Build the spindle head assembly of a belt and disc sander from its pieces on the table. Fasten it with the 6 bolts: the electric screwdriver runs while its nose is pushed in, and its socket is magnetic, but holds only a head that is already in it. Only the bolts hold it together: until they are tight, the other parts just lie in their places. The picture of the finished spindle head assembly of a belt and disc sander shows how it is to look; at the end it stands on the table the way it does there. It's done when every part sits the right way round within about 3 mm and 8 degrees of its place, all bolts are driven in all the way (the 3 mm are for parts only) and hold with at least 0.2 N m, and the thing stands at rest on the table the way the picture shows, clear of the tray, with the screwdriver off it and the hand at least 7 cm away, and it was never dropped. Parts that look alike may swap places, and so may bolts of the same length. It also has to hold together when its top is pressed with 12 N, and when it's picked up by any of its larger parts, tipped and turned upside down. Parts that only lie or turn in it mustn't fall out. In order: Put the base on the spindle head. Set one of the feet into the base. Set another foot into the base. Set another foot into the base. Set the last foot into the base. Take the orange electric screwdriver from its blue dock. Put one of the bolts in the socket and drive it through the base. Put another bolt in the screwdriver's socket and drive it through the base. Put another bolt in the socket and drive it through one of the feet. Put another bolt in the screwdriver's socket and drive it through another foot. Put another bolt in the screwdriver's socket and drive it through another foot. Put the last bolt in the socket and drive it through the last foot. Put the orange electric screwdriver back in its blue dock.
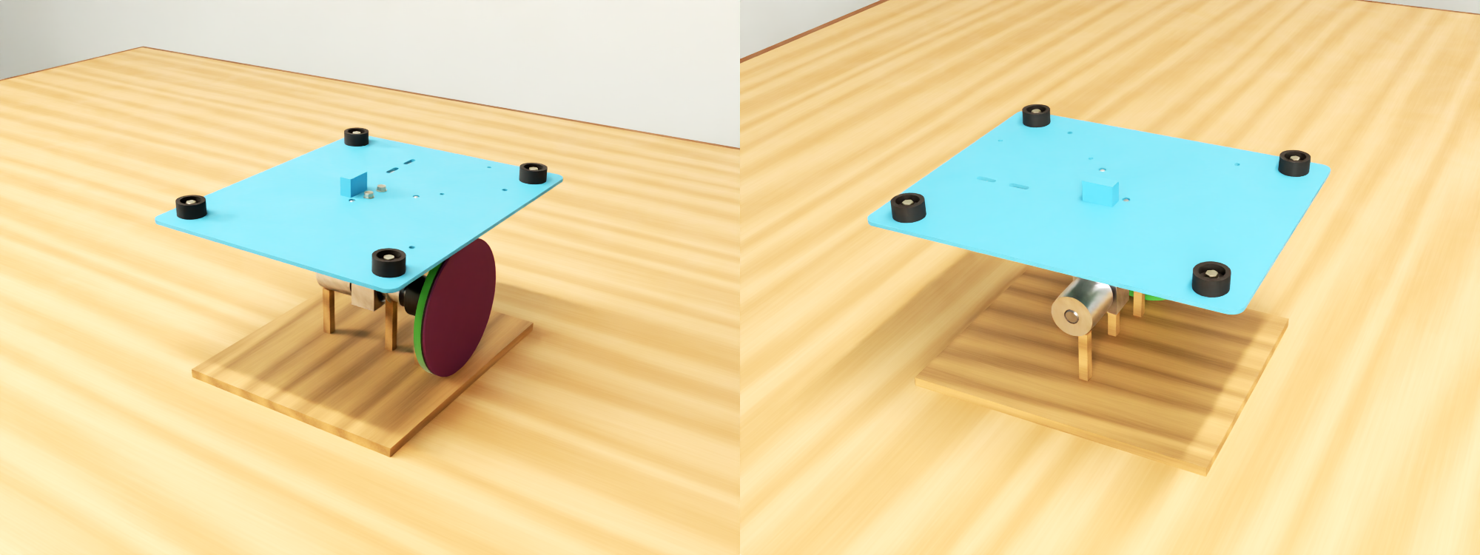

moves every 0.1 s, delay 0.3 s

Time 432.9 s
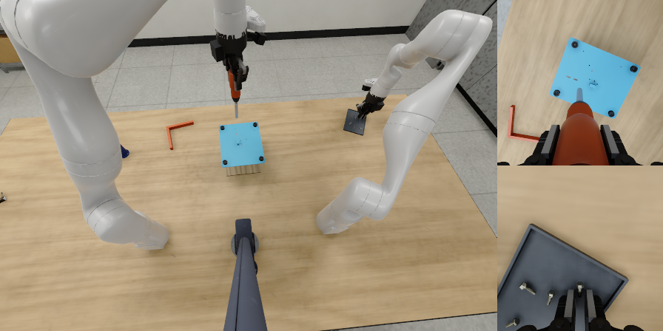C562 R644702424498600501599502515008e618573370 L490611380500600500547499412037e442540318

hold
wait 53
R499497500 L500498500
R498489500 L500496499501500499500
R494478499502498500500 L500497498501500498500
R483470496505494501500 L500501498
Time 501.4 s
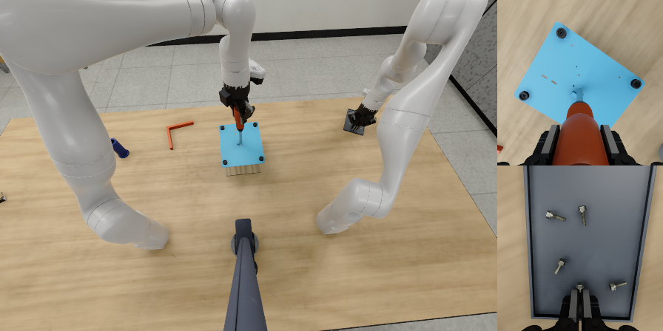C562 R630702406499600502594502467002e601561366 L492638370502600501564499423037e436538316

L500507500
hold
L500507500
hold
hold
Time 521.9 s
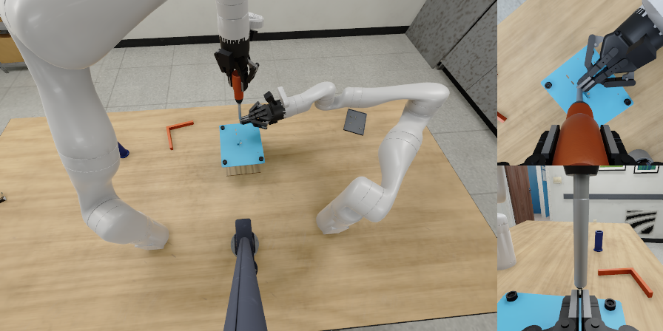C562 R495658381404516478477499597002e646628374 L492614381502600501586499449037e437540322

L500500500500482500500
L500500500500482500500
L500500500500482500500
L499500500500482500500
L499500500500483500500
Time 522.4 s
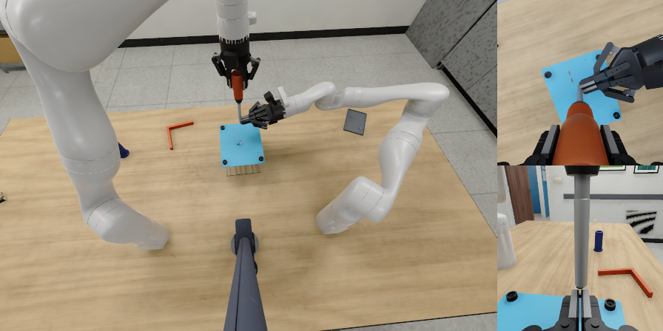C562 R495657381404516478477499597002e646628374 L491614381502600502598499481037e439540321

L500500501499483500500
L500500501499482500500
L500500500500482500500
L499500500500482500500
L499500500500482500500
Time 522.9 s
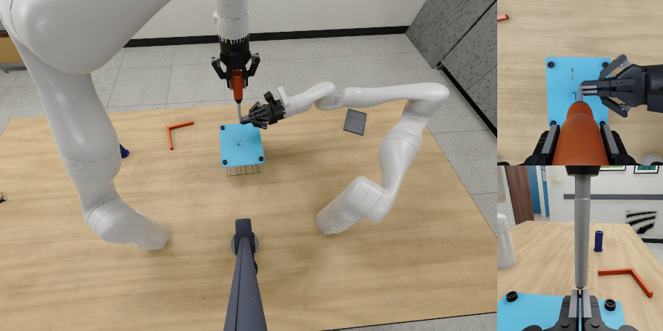C562 R495657381404516478478499597002e646628374 L491614381501600501599498514037e440540320

L499500500500488500500
L501500500500501501500
L501501500500513501500
L500501500500518500500
L500501499501518500500
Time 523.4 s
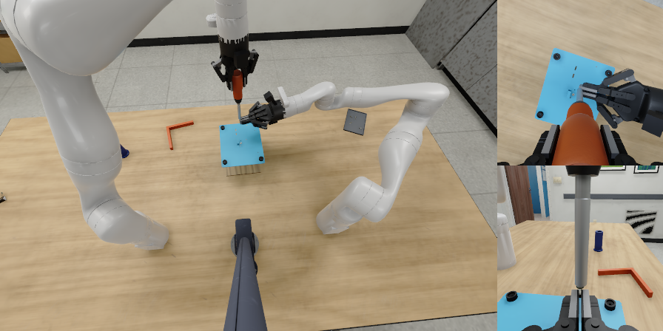C562 R495657381404516478477499597002e646628374 L491614380501600502592498540037e441540319

L500500501500518500500
L502500500500518501500
L500501501500518500500
L500500499501518500500
L499500499501518499500
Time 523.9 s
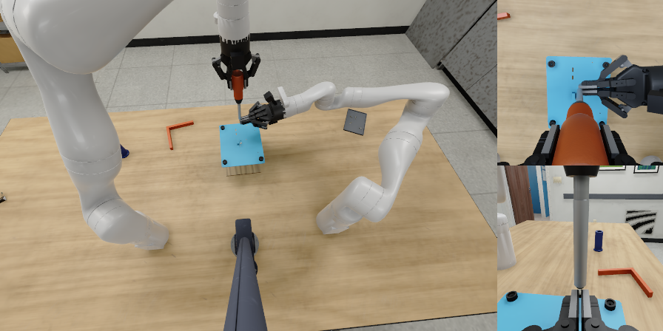C562 R495657381404517478478499597002e646628374 L491614381501600501600499509037e440540320

L500499500500518500500
L500499500500518500500
L500500501500518500500
L500499499501518500500
L502499500500518501500
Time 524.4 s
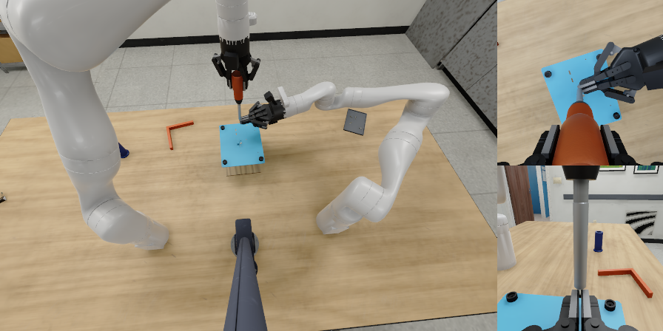C562 R495657381404516478478499597002e646628374 L492615381501600501597499476037e439540321

L500499500500518500500
L500500500500518500500
L501499499501518500500
L501499499501518500500
L499499500500518499500
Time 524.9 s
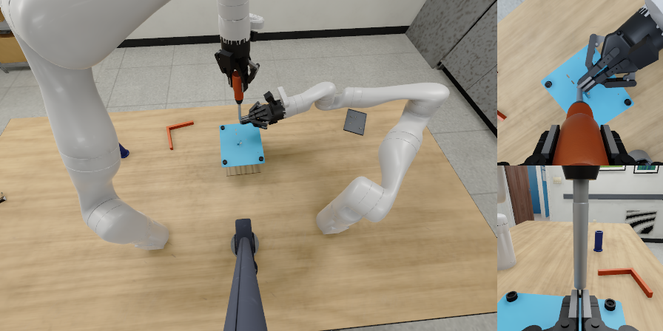C562 R495657381404516478478499597002e646628374 L492615381502600501583499445037e438541323

hold
L501500500500496500500
L501500500500485500500
L501500500500485500500
L501500501500492500500
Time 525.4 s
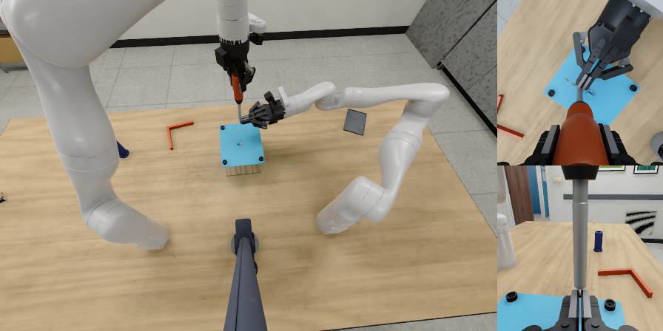C562 R495657381404516478478499597002e646628374 L492615381502600501567499426037e436540324

L501500500
hold
hold
hold
hold
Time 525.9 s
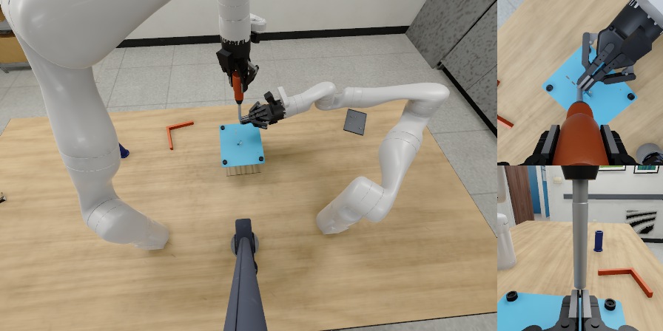C562 R495658381404516478477499597002e646628374 L492615381501600501578500438037e438541323

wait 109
R500500500500500500514
R500500500500500500504
hold
hold
R502500501
R508500502
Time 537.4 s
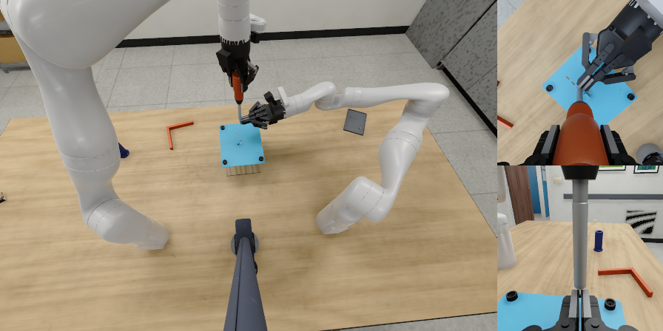C562 R495657381404516478477499597010e646628374 L492615381501600501578500438037e438541323

R518501505500500499500
R531503507501501496500
R542506508502502493500
R548508510502502490500
R550510512502502487500 L500500499
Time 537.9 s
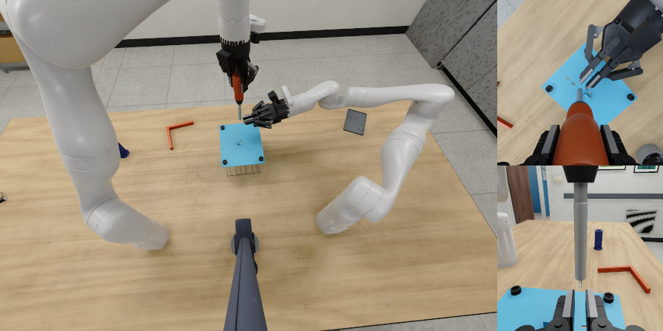C562 R500658382404517478478499597010e648627372 L492615381501600501578500438037e437541323

R552511512502503486500 L500505496
R552512511502503485500 L500512492
R552513511502503485500 L500521488
R552512511502503484500 L499527485
R554512511502503484500 L499530485
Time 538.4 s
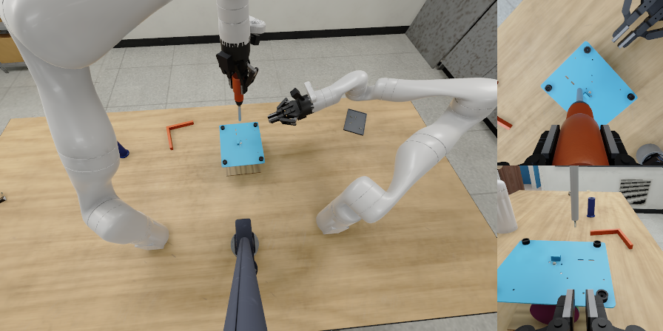C562 R527662387409537484483500598010e659609356 L492617380501600501578500438037e437540323

R554512511502503484500 L499528487
R554513512502503484500 L499522492
R552513512501503483500 L498514497
R551513511501503483500 L499505500
R551512510501503484500
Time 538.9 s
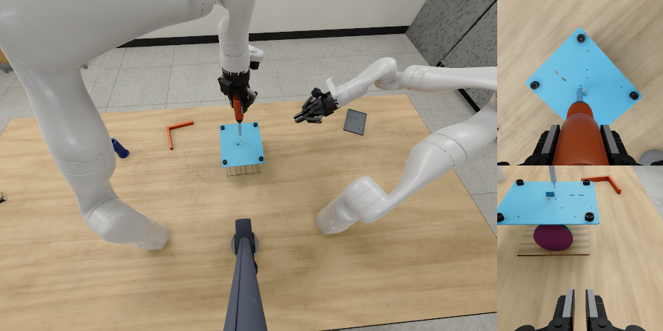C562 R555668393421561491489500599010e660590341 L491632373501600501578500438037e435538319

R552511510501504484500 L500499500
R553509510501504483500
R552510510500503483500
R552511510500503483500
R552513510500504483500
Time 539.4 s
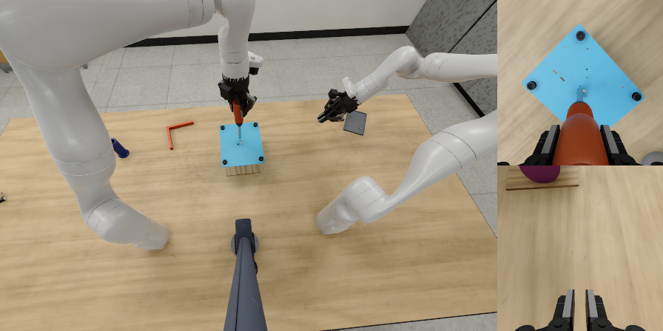C562 R582674398442581497496500600010e655576334 L491634373501600501578500438037e435538319

R553513510500504483500
R552513511500503484500
R550512511500503484500
R550514511499504484500
R549516510499504484500
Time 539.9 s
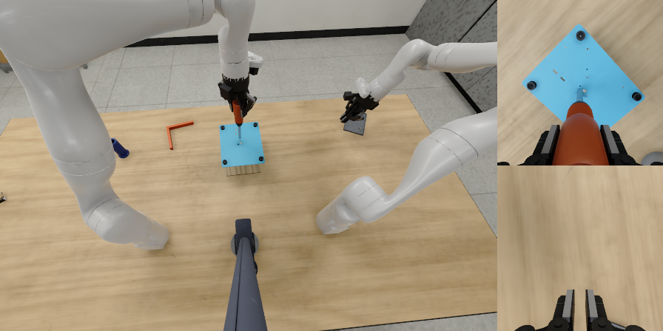C562 R610680403467595500502501600010e648567333 L491634373501600501578500438037e435538319

R545520509499503485500
R536522508500502487500
R522521506500501492500
R510518503500501496500
R502511501
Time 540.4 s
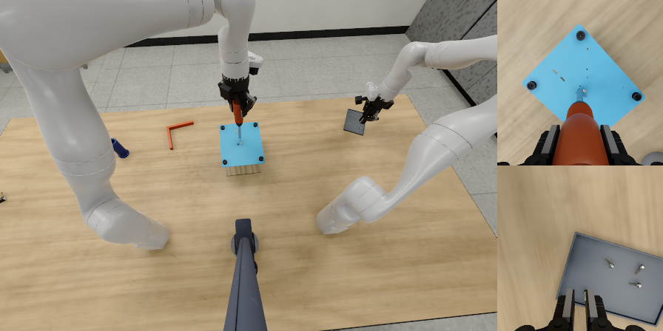C562 R636689407493600499509502600010e643566340 L491634373501600501578500438037e435538319

hold
hold
R500500500
hold
hold
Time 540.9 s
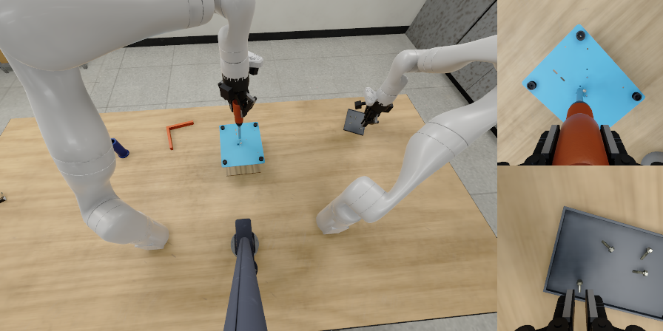C562 R640695408498600499510502599010e643569344 L491634373501600501578500438037e435538319

hold
hold
hold
hold
hold
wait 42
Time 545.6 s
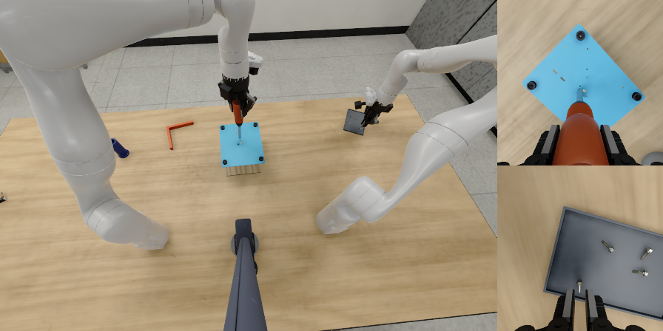C562 R640695408499600499510501599010e643569344 L491634373501600501578500438037e435538319

hold
hold
hold
hold
hold
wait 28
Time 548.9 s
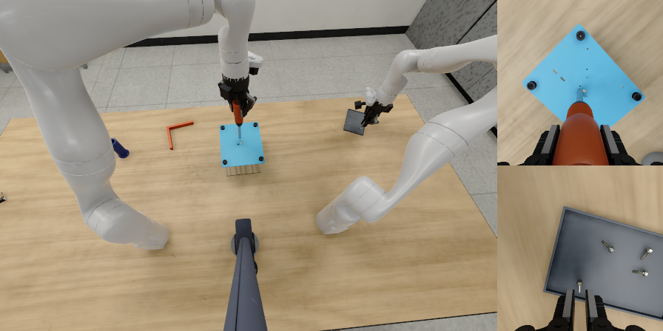C562 R640695408499600499510501599010e643569344 L491634373501600501578500438037e435538319

hold
hold
hold
hold
hold
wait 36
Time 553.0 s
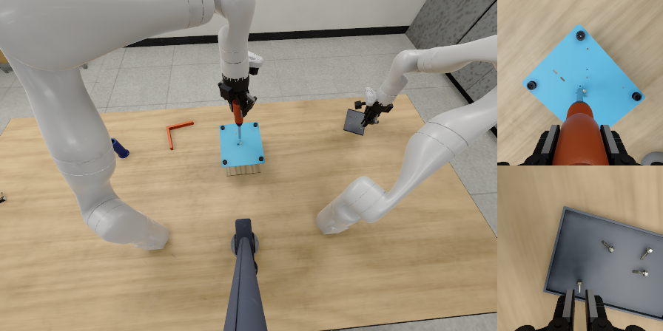C562 R640695408499600499510501599010e643569344 L491634373501600501578500438037e435538319

hold
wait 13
R500502500
R500509500
R500516500
R499515500
